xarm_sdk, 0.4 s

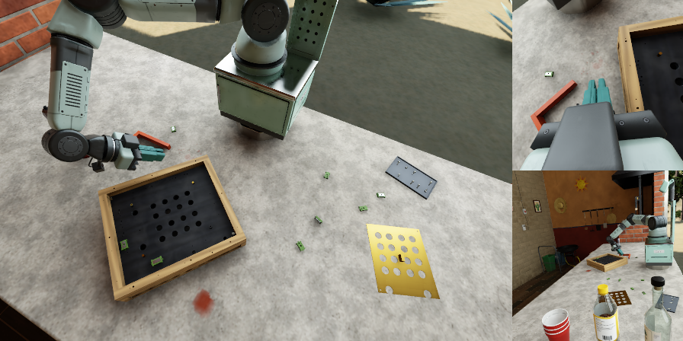R 342 -185 66, -63 40 -66, 55 84 -1, 6. Camera 604 231 644, -51 -19 -84, -44 89 6
arm.set_servo_cartesian([342.4, -185.4, 66.2, -179.0, -48.7, 146.2])
arm.set_gripper_position(52)

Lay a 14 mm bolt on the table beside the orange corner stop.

arm.set_servo_cartesian([328.5, -190.9, 30.7, -179.8, -51.5, 146.4])
arm.set_gripper_position(0)
